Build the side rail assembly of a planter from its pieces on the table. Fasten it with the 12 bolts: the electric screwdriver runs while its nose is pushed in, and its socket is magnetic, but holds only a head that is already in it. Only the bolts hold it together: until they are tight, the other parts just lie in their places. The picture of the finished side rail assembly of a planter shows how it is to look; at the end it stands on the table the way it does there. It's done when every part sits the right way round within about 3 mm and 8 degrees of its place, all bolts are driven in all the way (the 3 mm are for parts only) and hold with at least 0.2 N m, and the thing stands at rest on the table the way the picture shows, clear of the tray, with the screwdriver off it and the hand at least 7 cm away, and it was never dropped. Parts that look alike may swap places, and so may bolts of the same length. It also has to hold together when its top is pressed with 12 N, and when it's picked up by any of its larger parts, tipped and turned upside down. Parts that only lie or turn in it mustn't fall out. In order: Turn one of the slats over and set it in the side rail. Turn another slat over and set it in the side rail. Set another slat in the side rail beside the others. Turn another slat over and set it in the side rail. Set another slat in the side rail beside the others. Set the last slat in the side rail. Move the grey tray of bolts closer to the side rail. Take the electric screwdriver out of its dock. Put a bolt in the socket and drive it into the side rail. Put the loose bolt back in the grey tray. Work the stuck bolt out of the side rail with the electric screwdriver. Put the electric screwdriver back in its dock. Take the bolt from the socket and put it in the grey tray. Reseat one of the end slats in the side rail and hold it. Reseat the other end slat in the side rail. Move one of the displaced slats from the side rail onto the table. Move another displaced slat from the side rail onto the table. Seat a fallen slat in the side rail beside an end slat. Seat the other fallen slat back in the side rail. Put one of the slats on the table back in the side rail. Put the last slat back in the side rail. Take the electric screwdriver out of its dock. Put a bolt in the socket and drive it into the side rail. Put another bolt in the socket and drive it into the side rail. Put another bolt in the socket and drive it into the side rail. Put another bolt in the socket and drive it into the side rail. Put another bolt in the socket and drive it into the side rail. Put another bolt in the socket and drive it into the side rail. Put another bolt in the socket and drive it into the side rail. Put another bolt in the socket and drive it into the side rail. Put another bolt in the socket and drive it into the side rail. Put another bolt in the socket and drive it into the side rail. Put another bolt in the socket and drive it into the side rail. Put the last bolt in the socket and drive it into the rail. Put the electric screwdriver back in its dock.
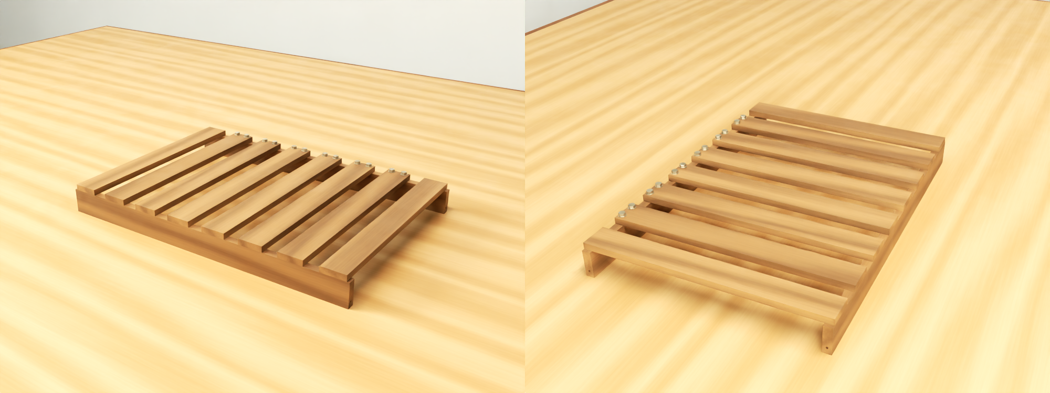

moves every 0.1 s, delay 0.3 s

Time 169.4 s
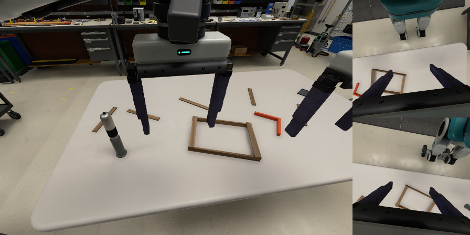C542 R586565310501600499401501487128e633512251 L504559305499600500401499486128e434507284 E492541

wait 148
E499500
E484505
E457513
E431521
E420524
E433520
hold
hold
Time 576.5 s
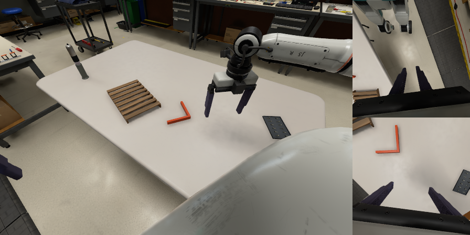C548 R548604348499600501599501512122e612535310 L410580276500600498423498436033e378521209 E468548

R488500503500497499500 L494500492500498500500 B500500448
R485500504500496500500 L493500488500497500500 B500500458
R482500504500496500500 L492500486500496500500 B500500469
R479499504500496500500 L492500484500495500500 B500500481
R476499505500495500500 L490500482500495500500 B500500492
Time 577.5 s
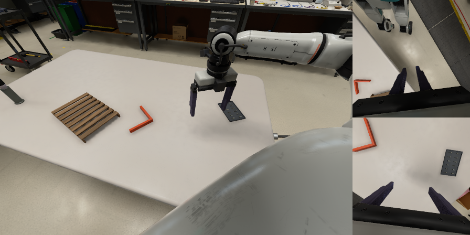C548 R530604352500600501597500525122e599533322 L402580264499600499432499427033e375523196 E468548

hold
hold
R500500500
hold
hold
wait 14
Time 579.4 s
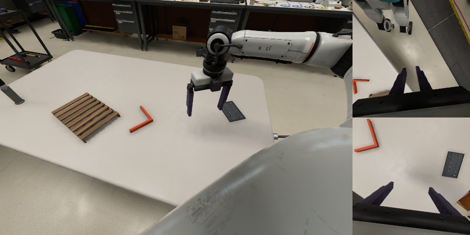C548 R528604352499600501597500525122e596533323 L401580262499600499432499426033e375524193 E468548

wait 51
R500501500 L500501500
R500505500 L500505500
R500512500e500512500 L500512500e500512500
R500519500e500522500 L500519500e500522500
R500525500e500528500 L500525500e500527500
R500528500e500529500 L500528500e501529500
R500530500e500530500 L500530500e501531500
R500529500e500530500 L500529500e501530500
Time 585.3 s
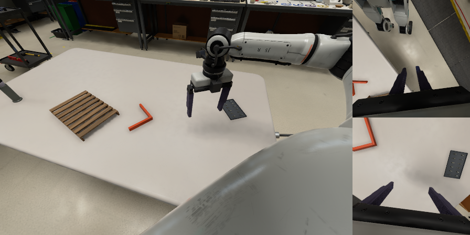C548 R533608349500600501597500524122e601535320 L405584261499600499432499427033e377526192 E468548

R500527500e500527500 L500527500e502527499
R500522500e500522500 L500522500e502522499
R500515500 L500514500
R500506500e500507500 L500506500e502507500
hold
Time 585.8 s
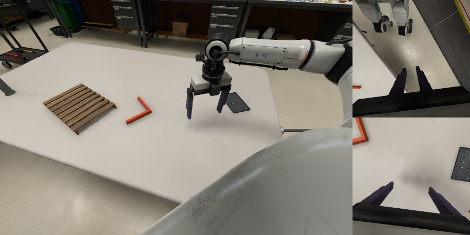C548 R530609352500600501597500524122e598538323 L402585264500600499432499427033e374528195 E468548

L500501500
hold
hold
hold
hold
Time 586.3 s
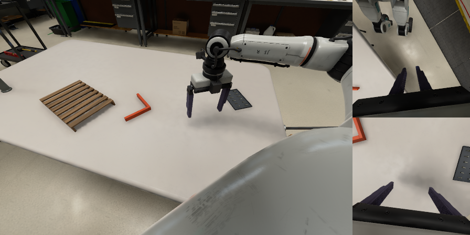C548 R530607350499600501597500524122e598537321 L402584262499600499431499427033e374527193 E468548

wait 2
R501501501
R505501504
R511501509
R518501516
R525501523
R532501528
R536501531
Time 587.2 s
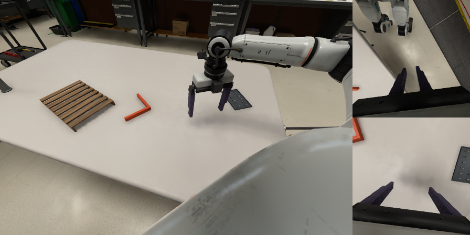C548 R533608352500600501597500524122e599537320 L402584262499600499431499427033e374527193 E468548

R537501532
R538501532
R538502532
R537503533
R537503532
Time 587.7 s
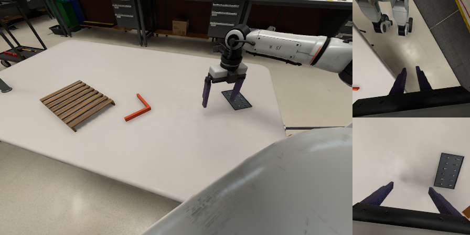C548 R550609367499600500597501524122e603537317 L402584262499600499431499427033e374527193 E468548

R537502530501499500500
R534502527e492498506
R528502524
R519502517
R511501510
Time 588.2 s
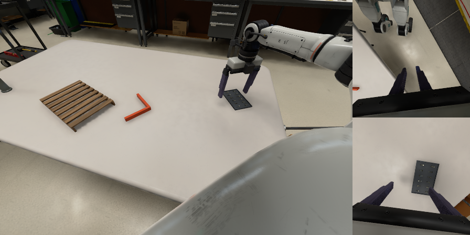C548 R571610384498600500597501525122e602538318 L402584262499600499431499427033e374527193 E468548

R505500505
hold
hold
hold
hold
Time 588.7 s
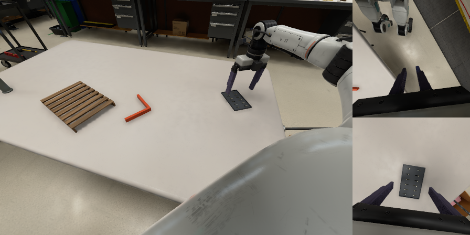C548 R580611395498600501597501526122e598539324 L403585263499600499432499427033e376527194 E468548

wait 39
R500502500
R500507500
R501515500500501500500
R501523500
R500527500500501500500
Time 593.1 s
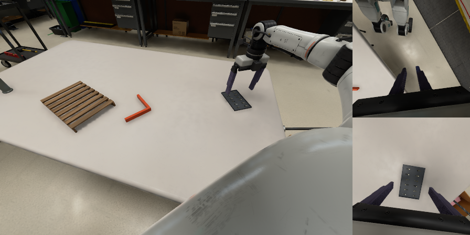C548 R580611395499600501597501526122e598539324 L403585263499600499432499427033e376527194 E468548

R500523501
R500517501
R500511500
R499506500
hold
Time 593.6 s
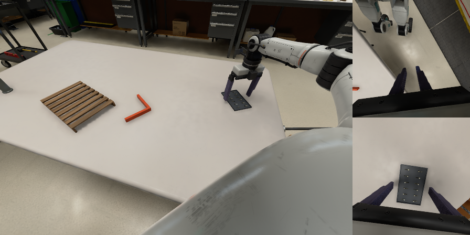C548 R580622395499600501597501524122e596542324 L403585263499600499432499427033e375527194 E468548

hold
R500500500500500500460
R500500500500500500460
R500500500500500500460
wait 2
R500500500500500500460
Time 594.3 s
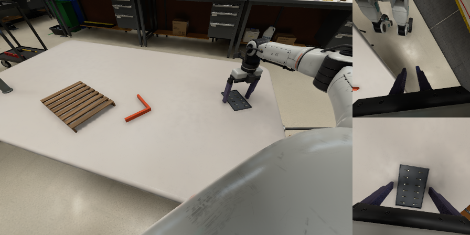C548 R580626395499600501597501524122e596544325 L403585263499600499432499427033e376527194 E468548

R500500500500500500490
R500500500500500500490
R500500500500500500490
hold
hold
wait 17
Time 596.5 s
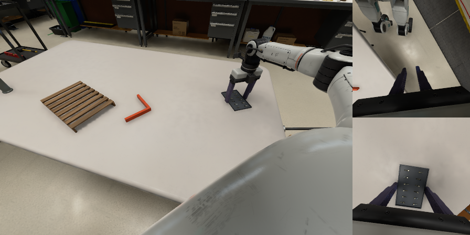C548 R580626395499600501597501524096e596544325 L403585263499600499432499427033e376527194 E468548

hold
hold
hold
hold
hold
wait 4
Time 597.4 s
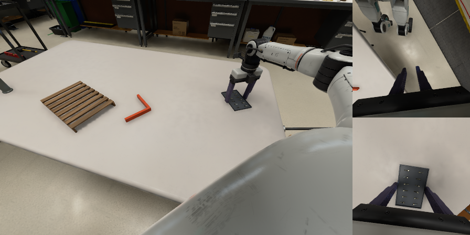C548 R580626395499600501597500524096e596544325 L403585263499600499432499427033e376527194 E468548

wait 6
R500499500500500500500
hold
hold
hold
hold
hold
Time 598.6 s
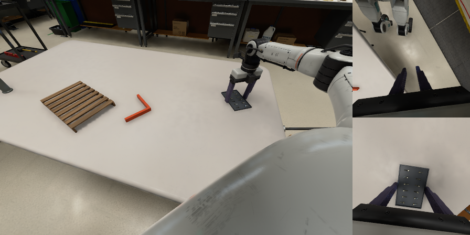C548 R581627392499600501597500524096e596544322 L402585262499600499431499427033e374528193 E468548

hold
L500500500500499500537
R500497500 L499499500500497500500
R500494500 L498498500500493500500
R500489499 L497496500500487500500
R498484499 L496495499500482500500
R494478496 L494494500500477500500
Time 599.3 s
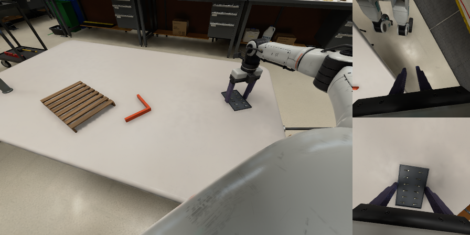C548 R581627392499600501597500524096e596544322 L402585262499600499433499426033e374528193 E468548

R489477494 L493493500500472500500
R483479490 L493492500500469500500
R477482486 L493491500500467500500
R471485482 L493492500500467500500e501494498
R467486480 L492492500500467500500
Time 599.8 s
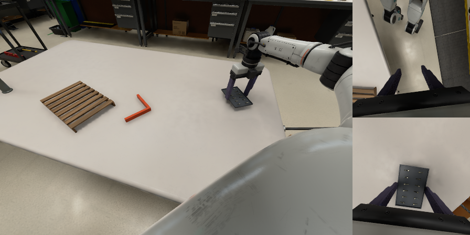C548 R578620391499600501597500524096e598541320 L399582262500600498465498406070e374527193 E468548

R465488478 L493492500500467500500
R465489477 L493492500500467500500
R466488475 L493492500500468501500
R468487473e500495500 L492492501501468501500
R472488471 L492492500501467500500
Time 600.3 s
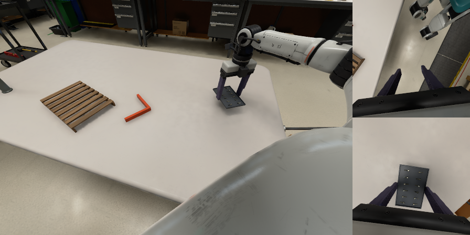C548 R563613381500600501597500523096e601540318 L396577262501600498527498404070e375524192 E468548

R476490468 L493492499500467500500
R480491465 L493491500500467500500
R481491463 L492490501500467500500
R481491462 L493491500500467500500
R481492463 L493491501500467500500
